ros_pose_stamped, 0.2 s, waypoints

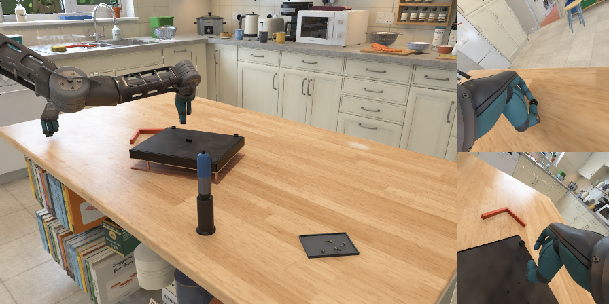R 643 -306 104, 2 3 -100, 37 93 4, 15, tips 18 26 106, 17 68 108, 7 43 74, -10 40 66. L 258 102 7, -1 -3 -100, 49 87 -3, 4, tips 17 -33 105, 18 -61 107, 6 -44 64, -10 -42 57. Base. Camera 74 -1481 521, 51 77 -38, 84 -55 -1
right_pose: {position: {x: 0.6434, y: -0.3057, z: 0.1043}, orientation: {x: 0.188, y: 0.982, z: 0.018, w: 0.005}}
right_gripper: {position: 0.0152}
right_thumb: {thumb_x: 0.0176, thumb_y: 0.0256, thumb_z: 0.1062}
right_index: {index_x: 0.0174, index_y: 0.0682, index_z: 0.1076}
right_middle: {middle_x: 0.0065, middle_y: 0.0434, middle_z: 0.0739}
right_ring: {ring_x: -0.0098, ring_y: 0.0401, ring_z: 0.0660}
left_pose: {position: {x: 0.2576, y: 0.1024, z: 0.0067}, orientation: {x: -0.254, y: -0.967, z: 0.015, w: 0.003}}
left_gripper: {position: 0.0043}
left_thumb: {thumb_x: 0.0175, thumb_y: -0.0334, thumb_z: 0.1054}
left_index: {index_x: 0.0181, index_y: -0.0609, index_z: 0.1071}
left_middle: {middle_x: 0.0065, middle_y: -0.0444, middle_z: 0.0642}
left_ring: {ring_x: -0.0099, ring_y: -0.0422, ring_z: 0.0570}
base: {forward: 0.0000, left: 0.0000, turn_left: 0.000}

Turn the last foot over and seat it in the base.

right_pose: {position: {x: 0.6435, y: -0.3058, z: 0.1042}, orientation: {x: 0.188, y: 0.982, z: 0.018, w: 0.005}}
right_gripper: {position: 0.0153}
right_thumb: {thumb_x: 0.0175, thumb_y: 0.0260, thumb_z: 0.1063}
right_middle: {middle_x: 0.0065, middle_y: 0.0435, middle_z: 0.0734}
right_ring: {ring_x: -0.0098, ring_y: 0.0402, ring_z: 0.0657}
left_pose: {position: {x: 0.2576, y: 0.1024, z: 0.0207}, orientation: {x: -0.254, y: -0.967, z: 0.015, w: 0.003}}
left_gripper: {position: 0.0000}
left_thumb: {thumb_x: 0.0183, thumb_y: -0.0363, thumb_z: 0.1044}
left_index: {index_x: 0.0181, index_y: -0.0592, index_z: 0.1059}
left_middle: {middle_x: 0.0065, middle_y: -0.0444, middle_z: 0.0641}
left_ring: {ring_x: -0.0099, ring_y: -0.0419, ring_z: 0.0577}
